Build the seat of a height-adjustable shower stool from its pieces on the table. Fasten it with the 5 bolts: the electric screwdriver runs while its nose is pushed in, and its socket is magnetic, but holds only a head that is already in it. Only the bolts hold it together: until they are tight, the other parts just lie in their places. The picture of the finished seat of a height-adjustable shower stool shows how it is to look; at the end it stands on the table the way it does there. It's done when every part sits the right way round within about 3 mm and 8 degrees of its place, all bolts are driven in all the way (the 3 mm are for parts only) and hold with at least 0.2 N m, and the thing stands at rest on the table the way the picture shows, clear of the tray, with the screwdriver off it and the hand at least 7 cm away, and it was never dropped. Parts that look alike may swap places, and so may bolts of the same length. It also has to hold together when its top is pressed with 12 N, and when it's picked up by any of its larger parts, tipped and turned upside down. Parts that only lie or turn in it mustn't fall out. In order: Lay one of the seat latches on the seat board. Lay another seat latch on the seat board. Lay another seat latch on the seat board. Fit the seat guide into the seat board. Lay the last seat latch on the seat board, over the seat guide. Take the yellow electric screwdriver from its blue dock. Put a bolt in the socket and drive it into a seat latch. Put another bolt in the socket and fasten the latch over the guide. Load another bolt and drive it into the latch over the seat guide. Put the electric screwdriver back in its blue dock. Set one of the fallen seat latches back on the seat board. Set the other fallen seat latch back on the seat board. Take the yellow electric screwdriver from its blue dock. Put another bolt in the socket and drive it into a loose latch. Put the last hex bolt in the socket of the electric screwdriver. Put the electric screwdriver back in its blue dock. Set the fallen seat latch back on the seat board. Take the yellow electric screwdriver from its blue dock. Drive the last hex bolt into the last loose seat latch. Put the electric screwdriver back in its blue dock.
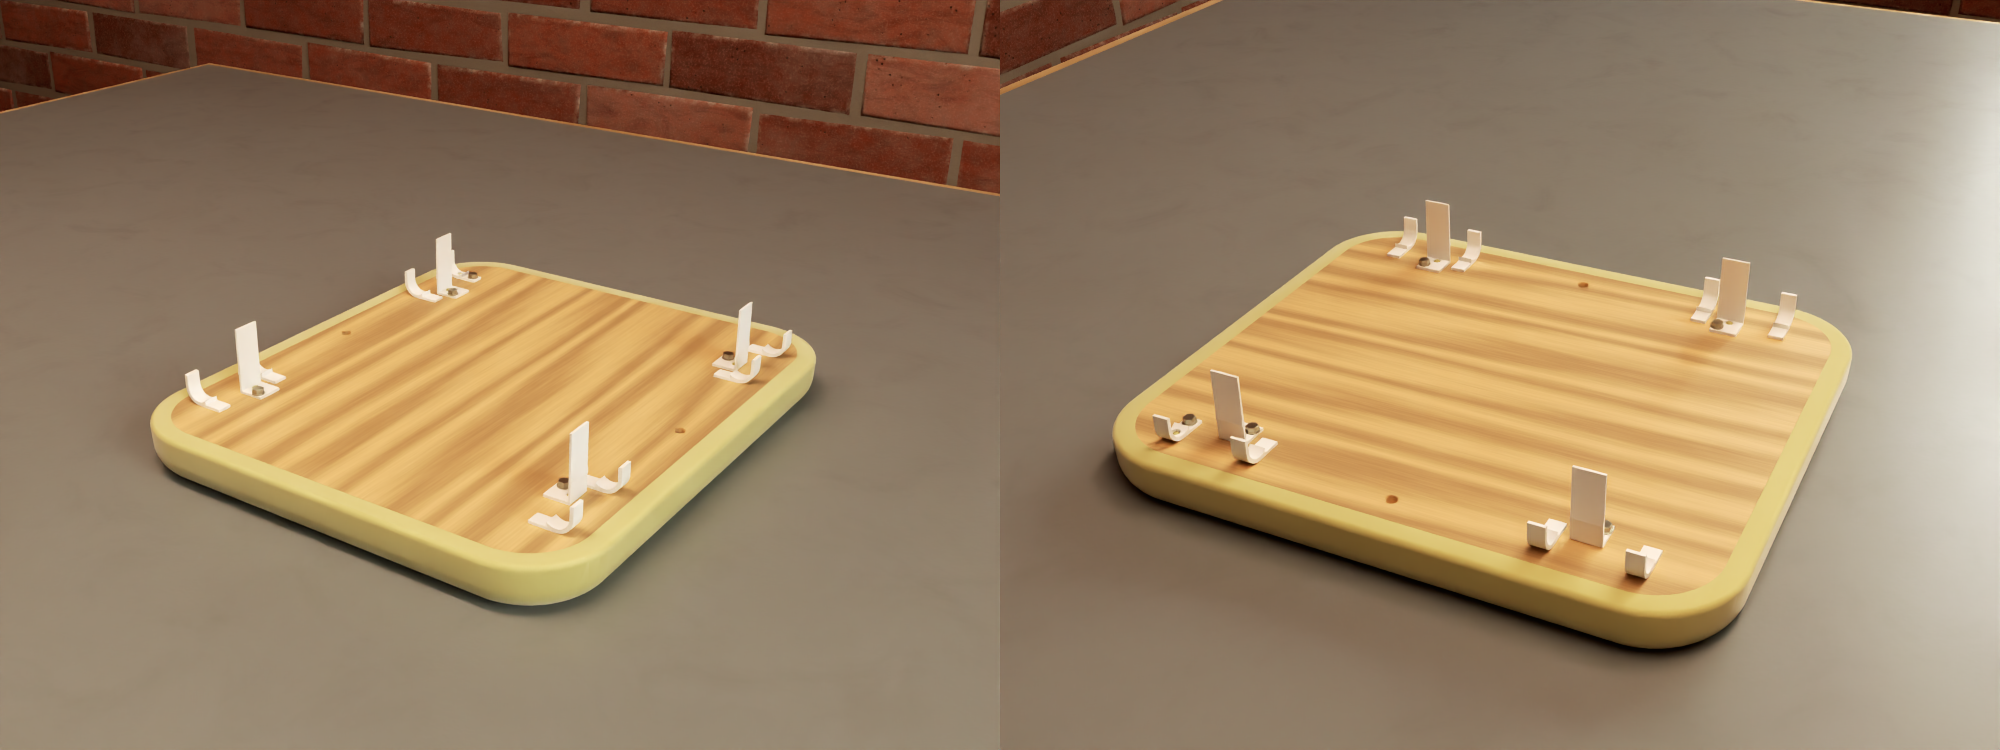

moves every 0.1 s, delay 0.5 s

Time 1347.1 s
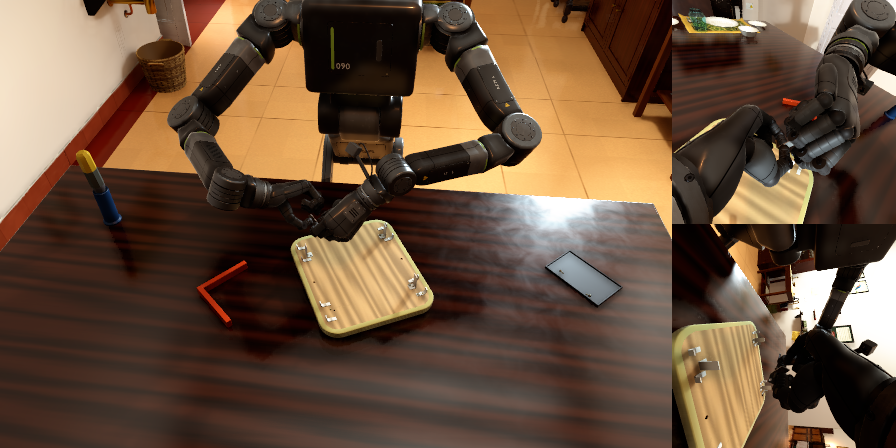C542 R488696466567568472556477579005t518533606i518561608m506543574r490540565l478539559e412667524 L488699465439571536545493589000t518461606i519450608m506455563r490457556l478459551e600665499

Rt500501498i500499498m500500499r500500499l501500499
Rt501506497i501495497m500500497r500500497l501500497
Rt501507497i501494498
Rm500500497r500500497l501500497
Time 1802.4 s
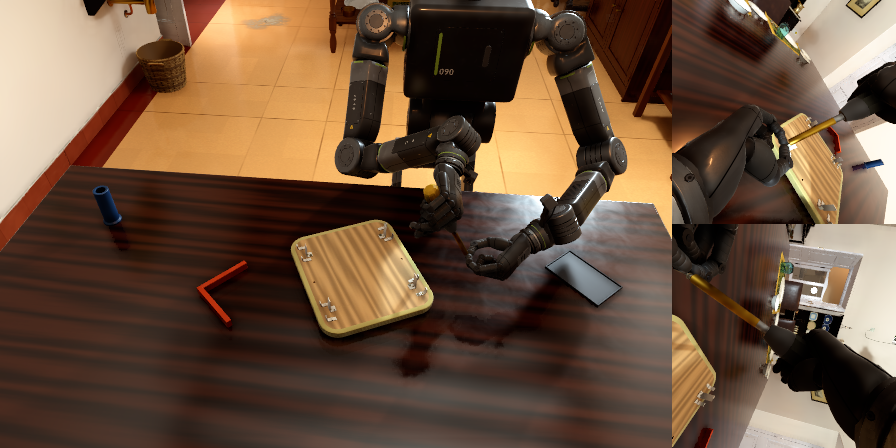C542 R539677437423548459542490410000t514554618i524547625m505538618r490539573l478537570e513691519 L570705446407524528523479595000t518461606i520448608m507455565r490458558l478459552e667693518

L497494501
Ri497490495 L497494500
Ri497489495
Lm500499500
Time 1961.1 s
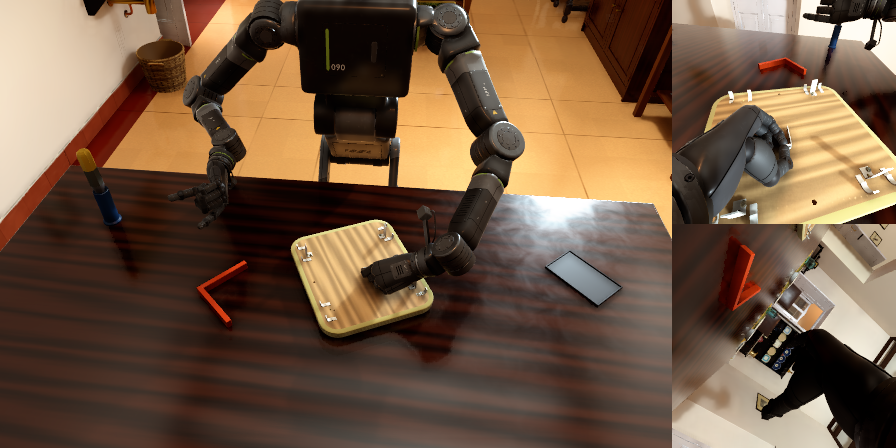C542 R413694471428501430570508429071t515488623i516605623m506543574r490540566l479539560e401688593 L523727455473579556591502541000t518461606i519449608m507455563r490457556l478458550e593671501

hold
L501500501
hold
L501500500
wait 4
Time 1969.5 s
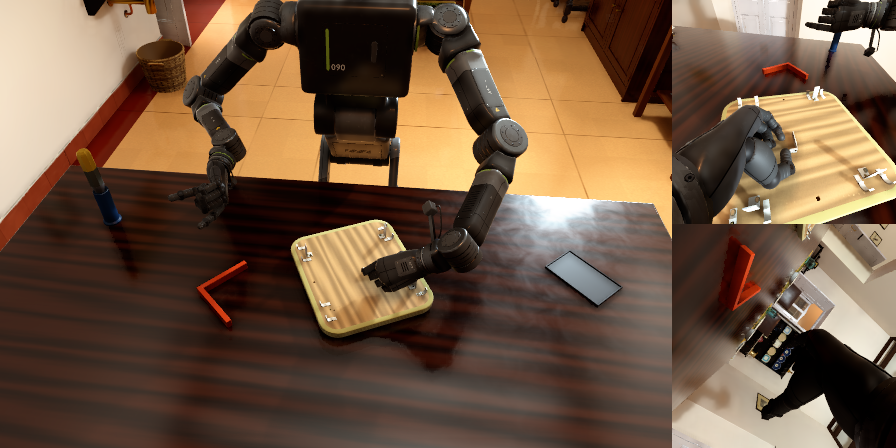C542 R413694471428501430570508429071t515488623i516605623m506543574r490540566l479539560e401688593 L524722452474579555591502541005t518468606i518438608m506456574r490460566l478461560e594669499

L501498503495483493500
L501498504496483493500
L502498504496482493500
L501499504496483494500
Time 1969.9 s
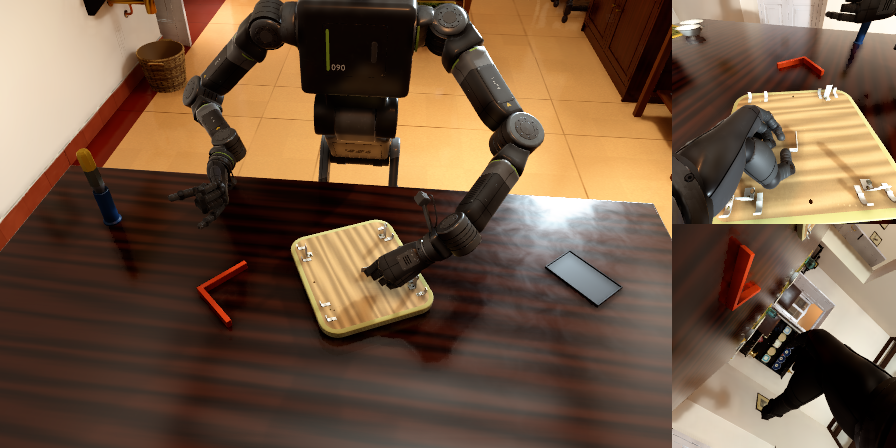C542 R414694471428501430570508429071t515488623i516605623m506543574r490540566l479539560e401688593 L525721453471584546582497558005t518468606i518438608m506456574r490460566l478461560e604666503

L501499504496483494500
L501498504496483493500
L501498504496482492500
L500499503495482493500t500501500
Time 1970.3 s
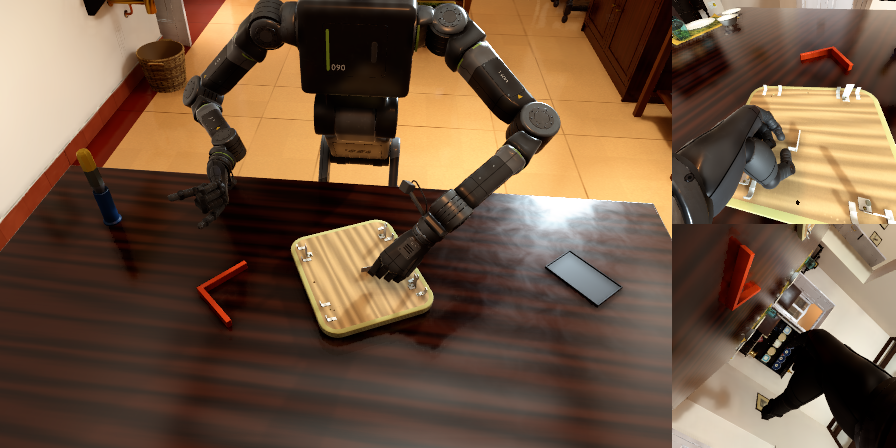C542 R414694471428501430570508429071t515488623i516605623m506543574r490540566l479539560e401688593 L526721454470590533564494576005t518468606i518438608m506456574r490460566l478461560e613661506

L500499503495483493500
L501498503496483493500
L500498503496483493500
L500499503495482493500
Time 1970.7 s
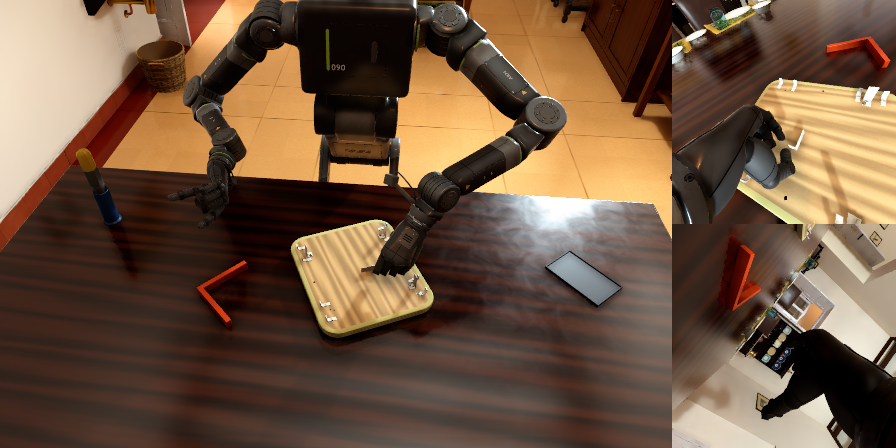C542 R414694471428501430570508429071t515488623i516605623m506543574r490540566l479539560e401688593 L526721456472594520543494590005t518468606i518438608m506456574r490460566l478461560e616660507

L500500503495483492500
L500499503496483492500
L500500503496483492500e478507492
L500500503496483493500
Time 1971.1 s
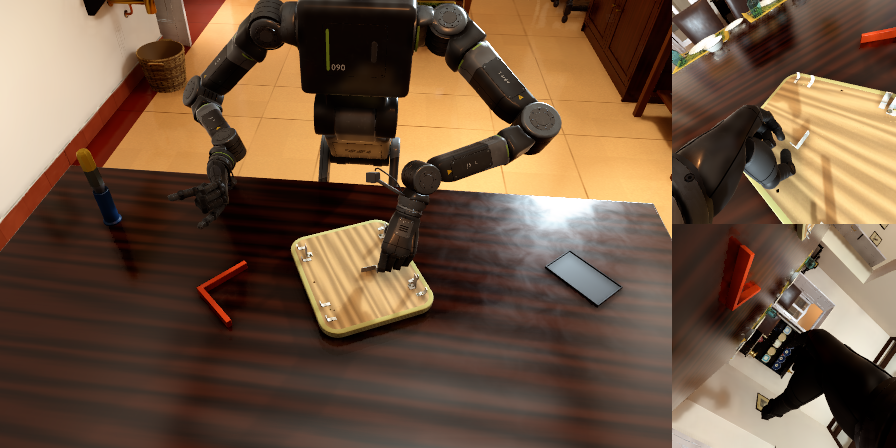C542 R414694471428501430570508429071t515488623i516605623m506543574r490540566l479539560e401688593 L526720457479597507518497598006t518469606i518438608m506456574r490460566l478461560e613664508

L501499503496483493500
L501501503497485493500
L500500502497489494500
L500499501498493496500
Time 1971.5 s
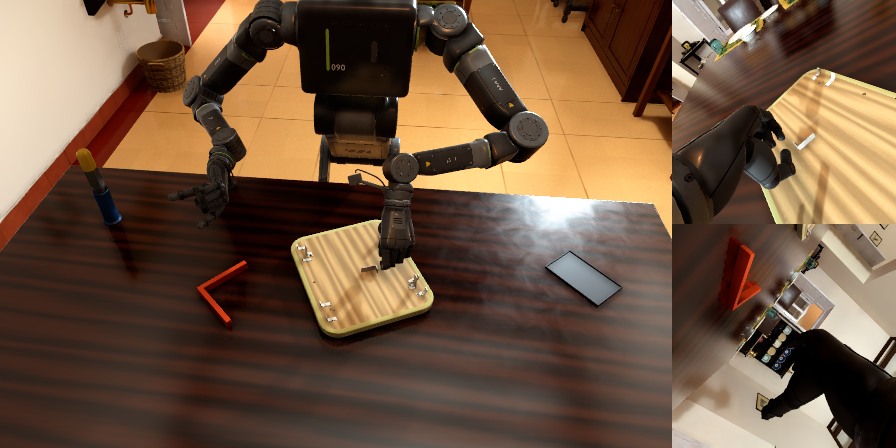C542 R414694471428501430570508429071t515488623i516605623m506543574r490540566l479539560e401688593 L526720458489599496492503600006t518469606i518438608m506456574r490460566l478461560e606669506

hold
L501499500500499500500
hold
hold
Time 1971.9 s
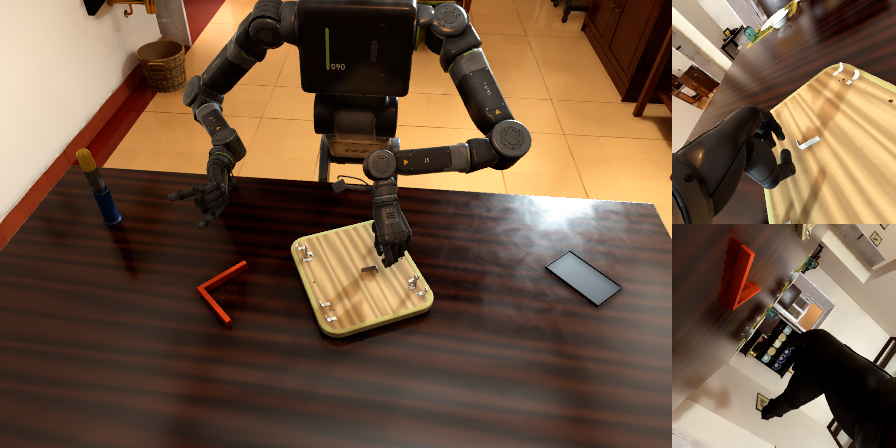C542 R413694471428501430569508429071t515488623i516605623m506543574r490540566l479539560e401688593 L526720459500599489469511595006t518469606i518438608m506456574r490460566l478461560e597672503

hold
hold
hold
hold
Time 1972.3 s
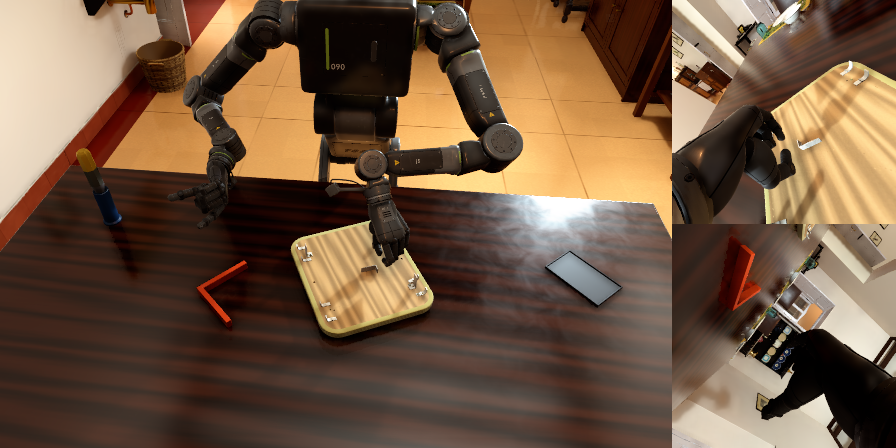C542 R413694471428501430570508429071t515488623i516605623m506543574r490540566l479539560e401688593 L526720459504599487464513592006t518469606i518438608m506456574r490460566l478461560e594673503

hold
hold
hold
hold
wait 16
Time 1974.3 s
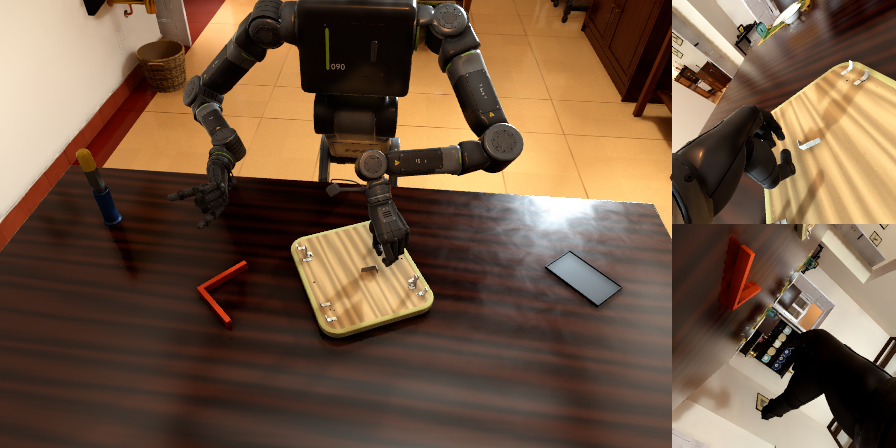C542 R413694471428501430570508429071t515488623i516605623m506543574r490540566l479539560e401688593 L526720459504599487464513592006t518469606i518438608m506456574r490460566l478461560e594673503

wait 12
L496502499
L488506497
L485510496
L488512497
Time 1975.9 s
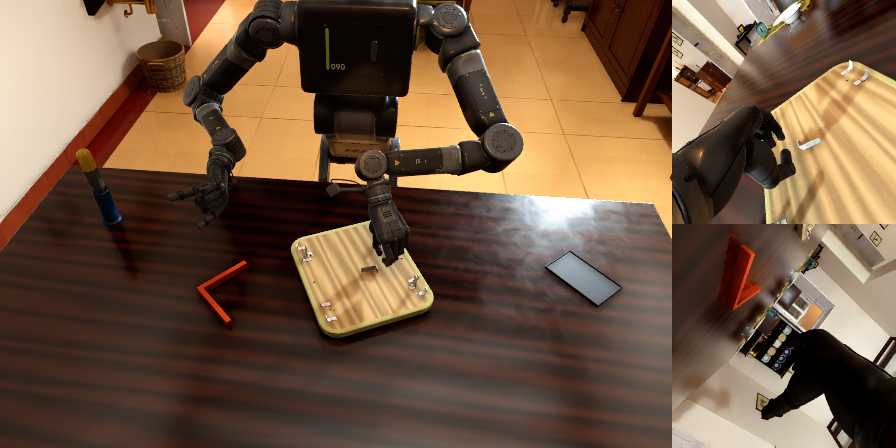C542 R413694471428501430570508429071t515488623i516605623m506543574r490540566l479539560e401688593 L526720459504599487464513592006t518469606i518438608m506456574r490460566l478461560e594673503

L494512499e493503499
L499512500
L501509500
hold
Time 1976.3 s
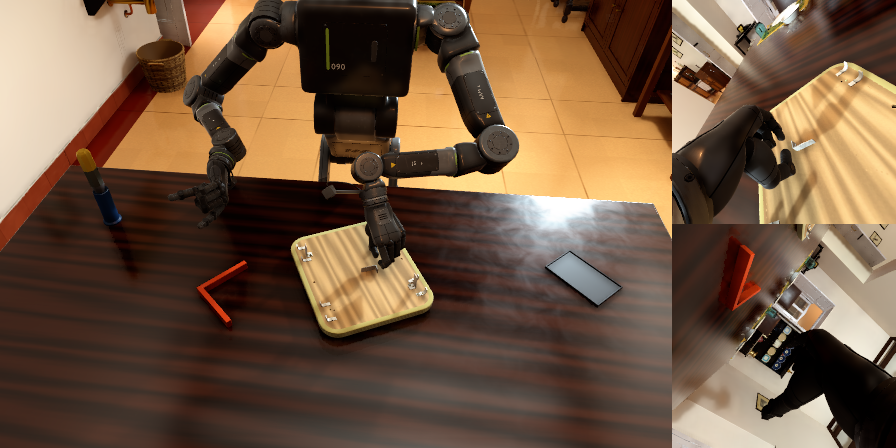C542 R414694471428501430570508429071t515488623i516605623m506543574r490540566l479539560e401688593 L523722458504599487464513592006t518469606i518438608m506456574r490460566l478461560e591674502

hold
hold
hold
hold
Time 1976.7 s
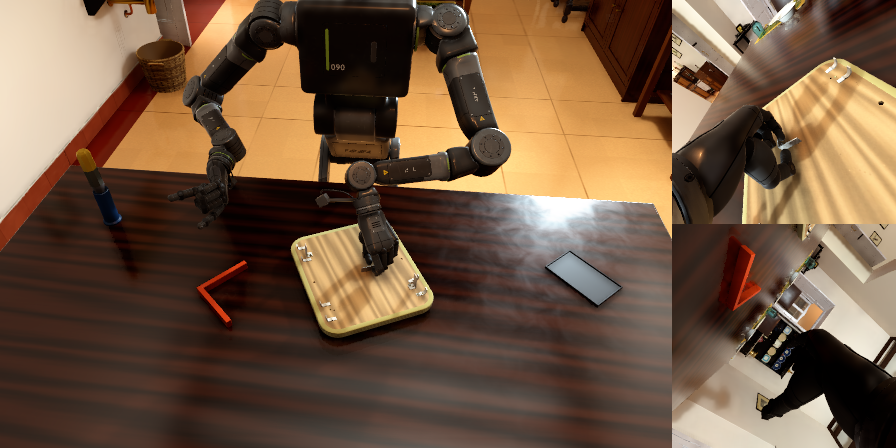C542 R413694471428501430570508429071t515488623i516605623m506543574r490540566l479539560e401688593 L521727458504599487464513592006t518469606i518438608m506456574r490460566l478461560e587676502

L501500500t500496500i500504500
Lt500495500i500505500
Li500505500
Li501505500
Lt500499500i501505500
Lt500499500i501505499
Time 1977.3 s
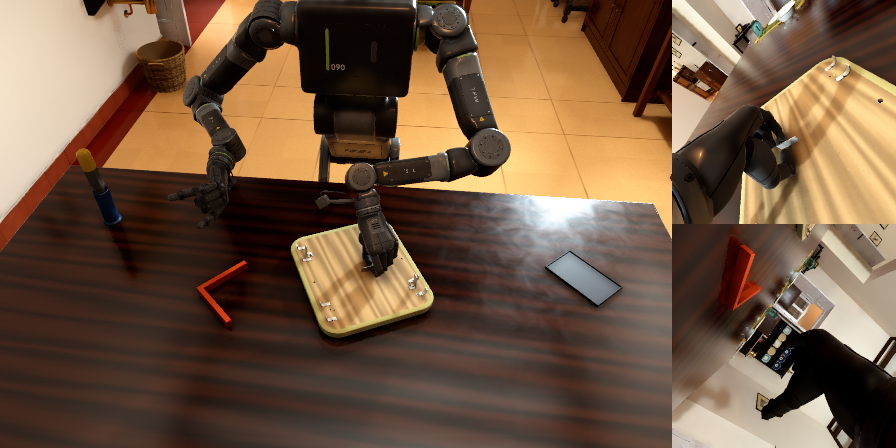C542 R413694471428501430570508429071t515488623i516605623m506543574r490540566l479539560e401688593 L521728458504599487464513592006t518468606i518438608m506456574r490460566l478461560e587677502

Lt500498500
Lt500497500i500502500
Lt500499500i499500500
Lt500499499i500502499
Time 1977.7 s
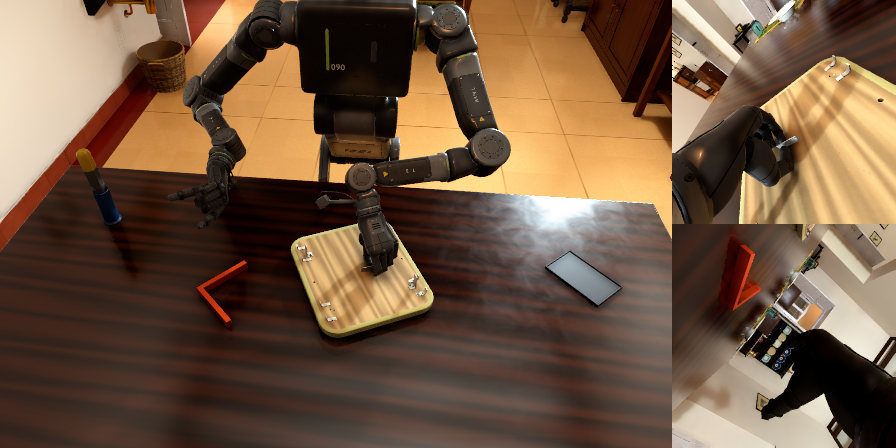C542 R413694471428501430570508429071t515488623i516605623m506543574r490540566l479539560e401688593 L521728458504599487464513592000t518464606i519445608m506456574r490460566l478461560e587677502

Lt501497498i501505497m500500497r500500498l501500498
Lt501495497i502506496r500500497
Li501505497m500500497r500500497l501500497
Lt500494497i500505497m500500497r500500497
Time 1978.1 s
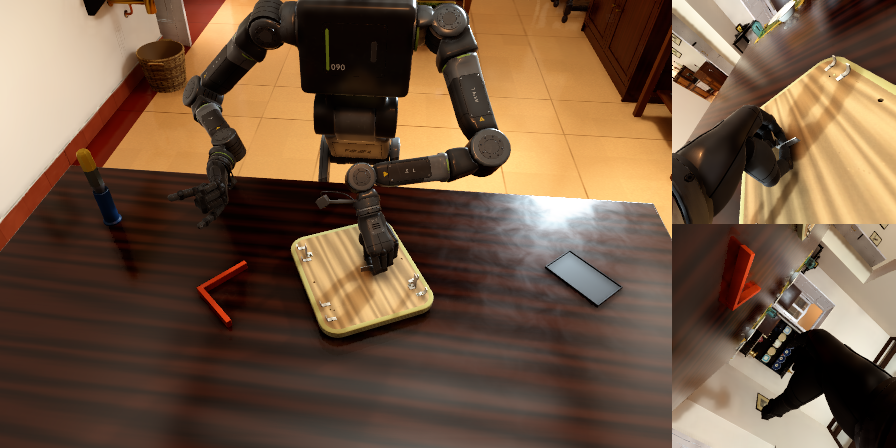C542 R413694471428501430570508429071t515488623i516605623m506543574r490540566l479539560e401688593 L521728458504599487464513592000t518462606i519448608m506456574r490460566l478461560e587677502

Lm500500497r500500497l501500497
Lm500500497r500500497
L501498500m500500497r500500497l500500498
L501491500m500500497r500499497l500500498
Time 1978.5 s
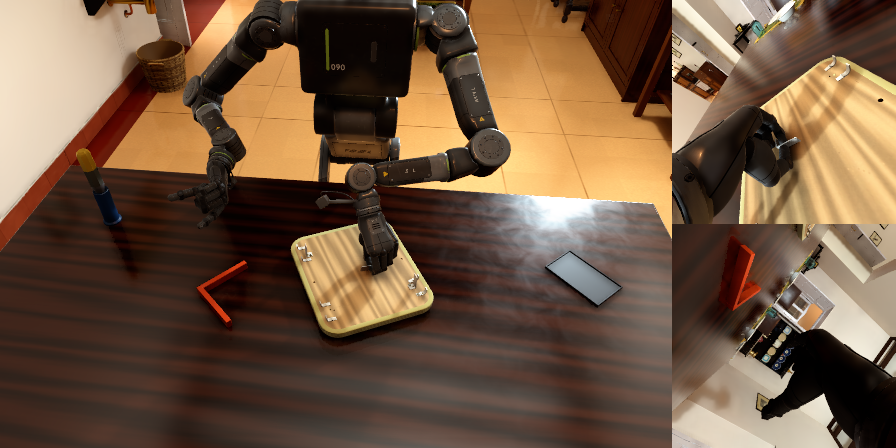C542 R413694471428501430570508429071t515488623i516605623m506543574r490540566l479539560e401688593 L521728458504599487464513592000t518461606i521449607m506456571r490460564l479461558e587677502

L501484500m500500497l500499498
L501482500i501506497m500500497
L502484500m500499498r499499499l500499499
L501490500r499499499l500499499
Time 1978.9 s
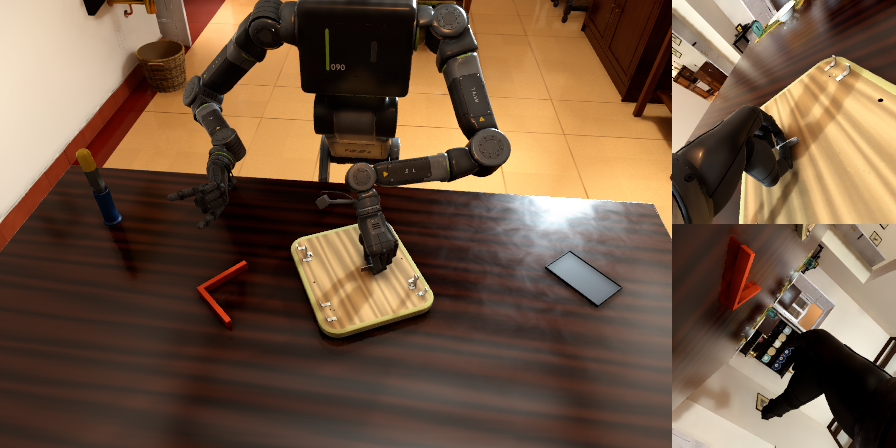C542 R413694471428501430570508429071t515488623i516605623m506543574r490540566l479539560e401688593 L521728458504599487464513592000t517461606i519449607m506456568r490460560l480461555e587677502

L501496500m500499499
L501499500r500499499l500499499
hold
Lr500499499l500499499
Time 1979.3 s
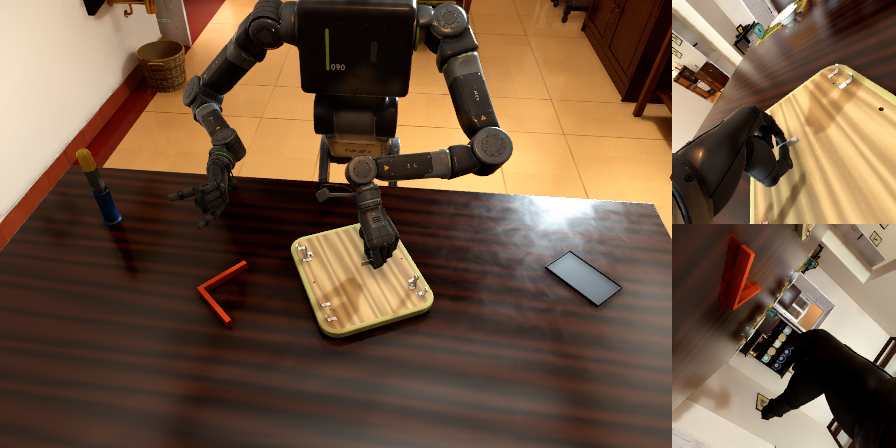C542 R413694471428501430570508429071t515488623i516605623m506543574r490540566l479539560e401688593 L521722458504599487464513592000t517461606i519449608m506456564r491459558l479460553e588675502

hold
hold
Lr500499500
hold
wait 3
